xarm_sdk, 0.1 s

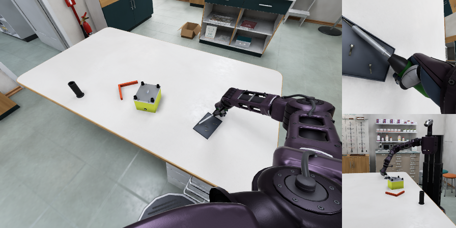R 464 -437 786, -31 -30 -90, 94 4 -34, 0, tips 13 36 100, 18 39 104, 5 28 99, -10 38 102, -24 40 91. Base. Head -18 54. Camera 121 -27 1421, 56 -18 -81, -31 -95 0
arm.set_servo_cartesian([464.5, -436.8, 785.6, -159.6, 15.6, 98.0])
arm.set_gripper_position(0)
arm.move_thumb(12.9, 36.4, 99.7)
arm.move_index(17.7, 38.7, 103.6)
arm.move_middle(4.8, 28.5, 99.4)
arm.move_ring(-10.1, 38.2, 102.2)
arm.move_little(-23.6, 39.9, 90.6)
base.move(0.0, 0.0, 0.0)
head.move(-18.1, 53.9)

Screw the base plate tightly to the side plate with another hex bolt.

arm.set_servo_cartesian([467.0, -426.8, 785.7, -160.0, 15.7, 100.9])
arm.move_thumb(17.2, 61.1, 86.8)
arm.move_index(13.7, 9.7, 82.2)
arm.move_middle(5.4, 25.8, 97.5)
arm.move_ring(-10.1, 38.8, 102.2)
arm.move_little(-24.5, 37.9, 90.1)
base.move(0.0, -0.1, 0.0)
